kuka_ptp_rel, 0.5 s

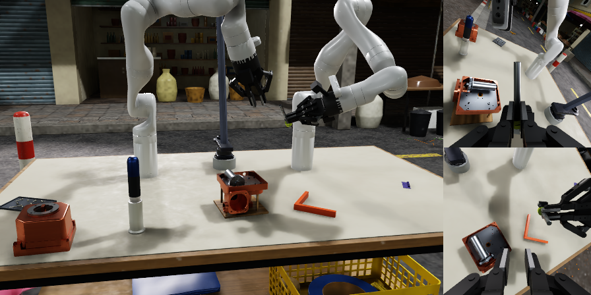R joints 5 41 -48 56 0 91 114, 464 21 361, -30 38 -88, 42 88 24, 21. L joints -11 37 -1 96 -51 96 110, 424 151 293, -36 -86 -38, -86 15 48, 7. Camera 1592 -265 513, -96 15 -25, 16 99 0

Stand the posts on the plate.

R: PTP_REL {A1 4.14, A2 3.34, A3 0.11, A4 -5.15, A5 -2.98, A6 0.32, A7 -5.85}
L: PTP_REL {A1 0.64, A2 0.81, A3 -1.14, A4 -1.23, A5 -1.57, A6 0.20, A7 -0.35}
L: GRIP(0.2)
